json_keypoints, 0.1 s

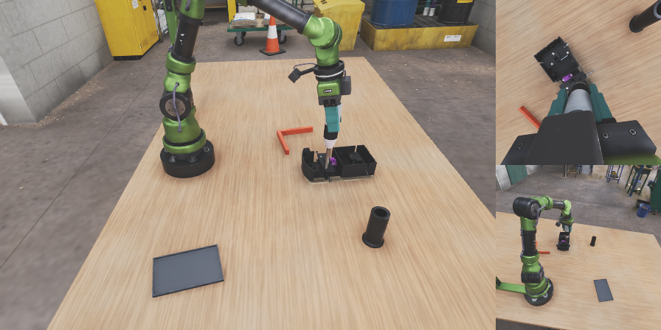R 429 -89 185, 20 -5 -98, -27 -96 -1, 39. Camera 260 -793 579, -7 80 -60, 100 5 -5
{"arm": {"points": [405.5, -83.9, 302.9, 437.0, -61.0, 185.7, 421.0, -118.0, 185.2]}}

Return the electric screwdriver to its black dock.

{"arm": {"points": [405.3, -83.8, 300.8, 435.8, -65.5, 183.5, 422.2, -113.5, 183.1]}}
